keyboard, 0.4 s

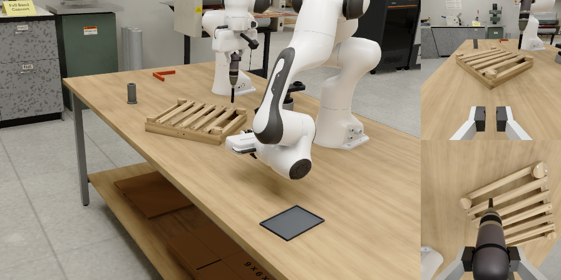R 99 378 1701, 0 100 -2, -74 -1 -67, 35. L 131 539 1359, -44 0 90, 90 0 44, 12. Camera 658, 1 38 92, 100 -3 0

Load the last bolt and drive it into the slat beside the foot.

R> d8 f11 w78 e8 x35
